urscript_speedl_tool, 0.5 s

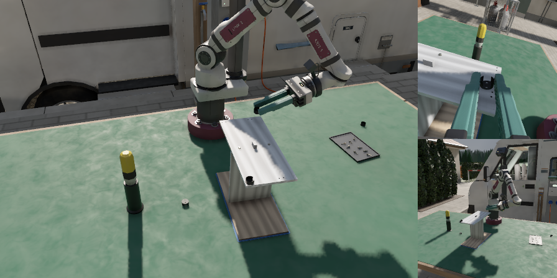R 142 504 856, -92 28 -29, -34 -15 93, 19. Camera 745, 0 58 81, 100 0 0

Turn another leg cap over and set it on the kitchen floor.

speedl(in_tool([-0.043, 0.019, 0.032, -0.16, 0.15, 0.28]), a=5)
rq_move(255)
